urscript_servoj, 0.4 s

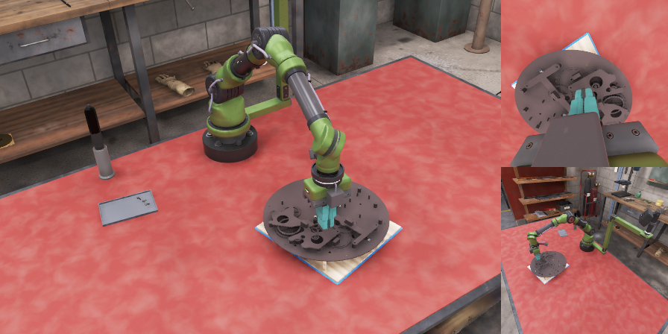R joints -6 44 -15 72 -10 79 -25, 521 -23 97, -1 1 -100, -12 -99 -1, 6. Camera 1238 -579 917, -72 37 -59, 50 87 -6
servoj([-0.1055, 0.7724, -0.2605, 1.2551, -0.1800, 1.3724, -0.4402])
rq_move(238)

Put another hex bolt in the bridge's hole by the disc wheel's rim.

servoj([-0.0680, 0.7592, -0.1274, 1.3348, -0.0517, 0.9729, -0.6152])
rq_move(255)
